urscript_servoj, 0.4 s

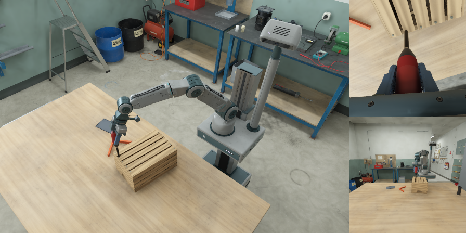R joints 15 39 -19 66 16 57 -12, 686 -291 315, 32 -14 -94, 39 92 0, 37. Torso joints 507. Base. Camera 1181 545 1351, -56 -48 -68, -66 75 2
servoj([0.2539, 0.6881, -0.3367, 1.1483, 0.2872, 0.9890, -0.2008])
rq_move(170)
set_torso([0.507])
set_base([0.000, 0.000, 0.0000])

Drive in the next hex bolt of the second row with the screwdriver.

servoj([0.2547, 0.6944, -0.3335, 1.1530, 0.2910, 0.9838, -0.2019])
rq_move(194)
set_base([0.000, 0.000, 0.0003])
